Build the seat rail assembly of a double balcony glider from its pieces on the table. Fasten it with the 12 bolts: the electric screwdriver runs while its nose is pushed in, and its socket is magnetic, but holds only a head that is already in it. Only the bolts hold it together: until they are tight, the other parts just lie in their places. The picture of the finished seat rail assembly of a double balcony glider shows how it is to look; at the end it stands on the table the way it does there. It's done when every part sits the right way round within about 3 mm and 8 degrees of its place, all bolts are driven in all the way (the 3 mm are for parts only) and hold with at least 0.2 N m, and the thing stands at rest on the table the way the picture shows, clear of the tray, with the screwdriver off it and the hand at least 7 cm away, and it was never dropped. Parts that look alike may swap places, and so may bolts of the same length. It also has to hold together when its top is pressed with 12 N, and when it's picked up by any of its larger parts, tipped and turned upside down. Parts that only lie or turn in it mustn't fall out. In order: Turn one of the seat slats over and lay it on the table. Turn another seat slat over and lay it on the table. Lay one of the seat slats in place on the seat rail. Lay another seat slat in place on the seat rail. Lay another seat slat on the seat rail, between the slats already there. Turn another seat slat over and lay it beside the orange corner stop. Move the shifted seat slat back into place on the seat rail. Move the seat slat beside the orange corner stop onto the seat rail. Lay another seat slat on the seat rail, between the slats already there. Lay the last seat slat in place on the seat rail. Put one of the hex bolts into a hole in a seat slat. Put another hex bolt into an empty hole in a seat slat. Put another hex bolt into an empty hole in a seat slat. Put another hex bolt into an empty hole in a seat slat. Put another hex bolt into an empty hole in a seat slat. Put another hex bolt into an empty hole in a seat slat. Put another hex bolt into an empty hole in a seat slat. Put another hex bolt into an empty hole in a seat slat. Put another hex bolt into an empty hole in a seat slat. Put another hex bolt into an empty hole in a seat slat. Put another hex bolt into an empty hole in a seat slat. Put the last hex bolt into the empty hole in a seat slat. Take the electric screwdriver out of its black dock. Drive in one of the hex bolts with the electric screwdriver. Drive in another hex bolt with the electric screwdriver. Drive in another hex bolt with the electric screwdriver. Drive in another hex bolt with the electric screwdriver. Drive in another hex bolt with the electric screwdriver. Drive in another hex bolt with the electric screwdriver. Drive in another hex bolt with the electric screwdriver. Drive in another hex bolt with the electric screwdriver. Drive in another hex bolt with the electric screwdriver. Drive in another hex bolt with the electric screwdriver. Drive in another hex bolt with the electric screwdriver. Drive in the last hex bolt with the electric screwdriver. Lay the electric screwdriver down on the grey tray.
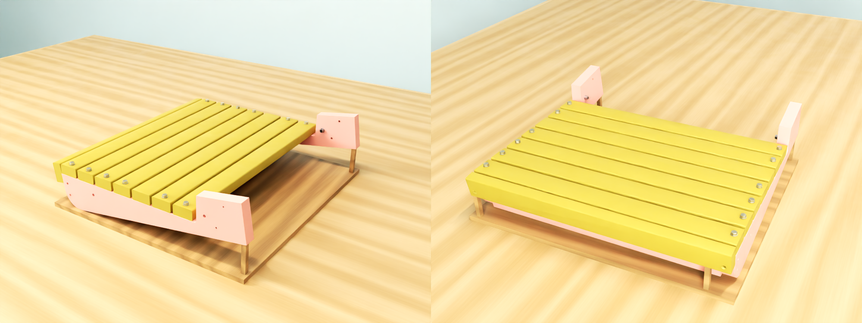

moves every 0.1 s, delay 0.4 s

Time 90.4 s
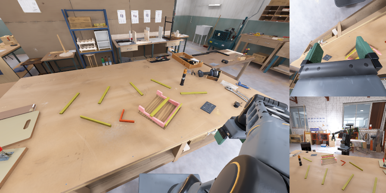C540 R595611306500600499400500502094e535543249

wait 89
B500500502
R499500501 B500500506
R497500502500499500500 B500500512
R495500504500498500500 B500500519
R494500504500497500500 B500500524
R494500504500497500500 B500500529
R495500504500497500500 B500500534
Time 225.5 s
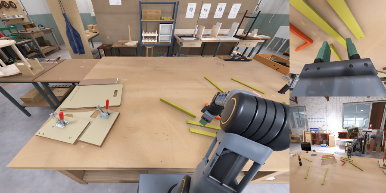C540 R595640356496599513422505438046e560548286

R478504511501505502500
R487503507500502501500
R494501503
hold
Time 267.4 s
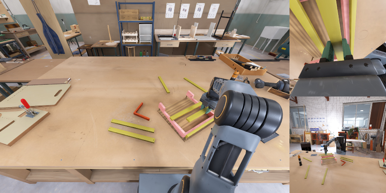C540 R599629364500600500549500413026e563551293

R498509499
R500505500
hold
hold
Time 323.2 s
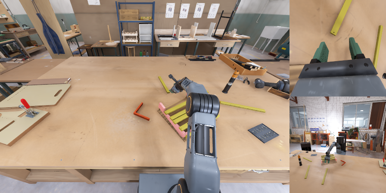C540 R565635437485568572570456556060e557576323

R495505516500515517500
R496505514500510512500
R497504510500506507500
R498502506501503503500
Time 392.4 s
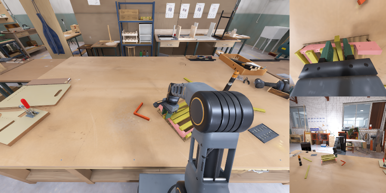C540 R539638362485598491450500587030e546549293

hold
hold
hold
hold
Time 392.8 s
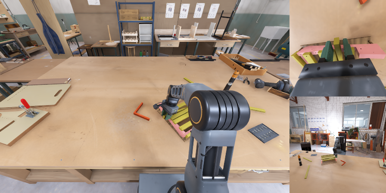C540 R539641362485598491449500586030e546549294

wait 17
R500500500500500500470
hold
hold
hold
hold
hold
hold
hold
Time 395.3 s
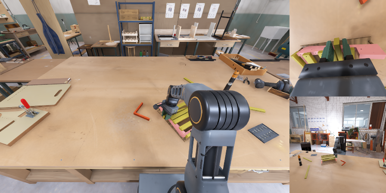C540 R539641362485598491450500586022e546549294

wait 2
R500499500
hold
R501497500
R501495501501501499500
R501494501
R500492500502500497500
R501490500503500496500
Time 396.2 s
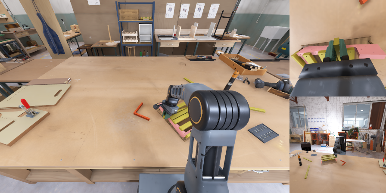C540 R539641362485598491449500586013e546549294

R501489500503500496500
R501489501503500495500
R501489501503500495500
R501489500503500495500
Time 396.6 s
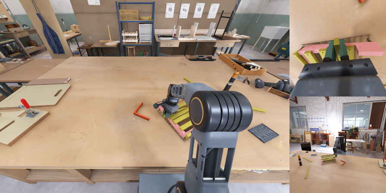C540 R539638362487599493450500587012e545548291

R501489500503500495500
R501490500502500495500
R501493501502500496500
R500496501
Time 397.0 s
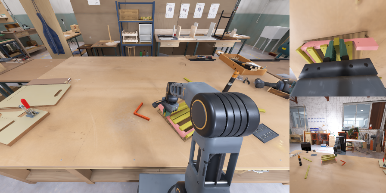C540 R540633363494600497450499587013e544547287

hold
hold
hold
hold
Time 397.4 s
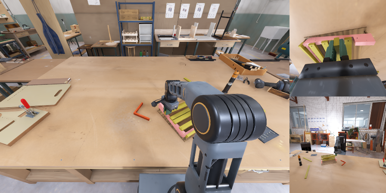C540 R540630363499600500450499587013e544546285

hold
hold
hold
hold
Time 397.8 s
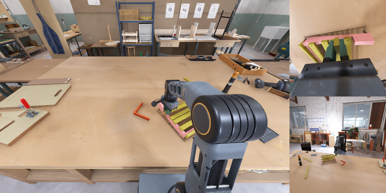C540 R540630363499600500450499587013e544546285

hold
hold
hold
hold
hold
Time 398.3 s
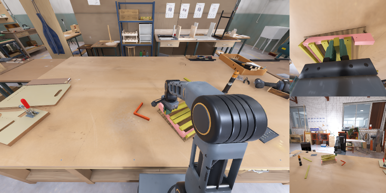C540 R540630363499600500450499587013e544546285

hold
hold
hold
hold
hold
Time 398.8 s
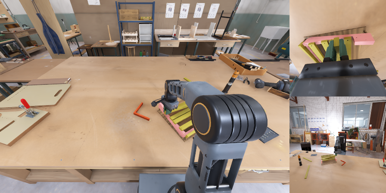C540 R540630363499600500450499587013e544546285

hold
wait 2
R500500500
hold
hold
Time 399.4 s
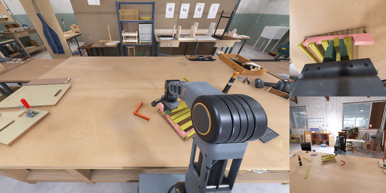C540 R540630363499600500450499587012e544546285

hold
hold
hold
hold
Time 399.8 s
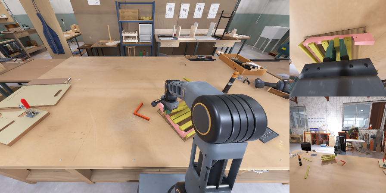C540 R540630363499600500450499587013e544546285

hold
hold
hold
hold
hold
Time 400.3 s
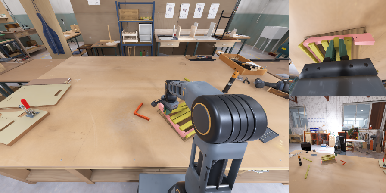C540 R540630363499600500450499587013e544546285

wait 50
R500498500501500499500
R500495500502500497500
R499491499503500494500
R497487498505500491500
R496482498507500488500
R495478498508500485500
R492477497508500485500
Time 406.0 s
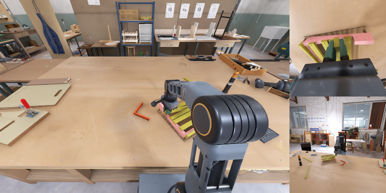C540 R540628363502600502450499587013e543545283

R484480497507502487500
R474484497505505490500
R463491498503507494500
R454496498502508496500
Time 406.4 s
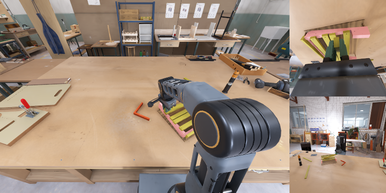C540 R538620362521597512450500587013e542543277

R449499498501509498500
R447500499501510499500
R447500498501511499500
R447502497500511499500
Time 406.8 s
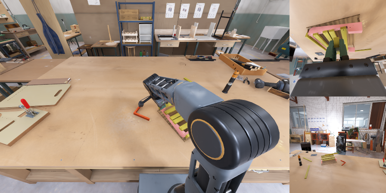C540 R528615361534593516456500590013e539544277

R448506497500512500500
R449510497500513500500
R449512496500514500500
R449512496500514500500
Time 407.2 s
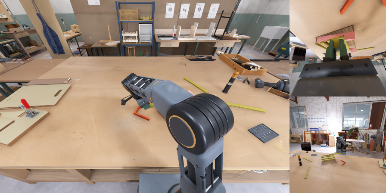C540 R502614360539591511473499596012e526549287

R448512496500514500500
R450514496500513500500
R454518496500512501500
R463521496500510502500
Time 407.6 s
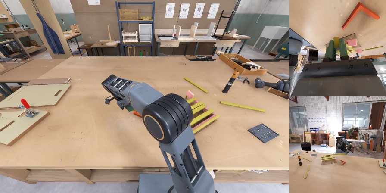C540 R482618359541591504491499600013e516556294

R475525498500507504500
R487528499501504506500
R496531500501501507500
R500532500501500506500
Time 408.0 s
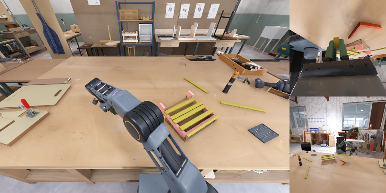C540 R458625356540592495514499599013e499573302

R501532501501500506500
R500529500501500507500
R500523500501500507500
R499518500501500506500
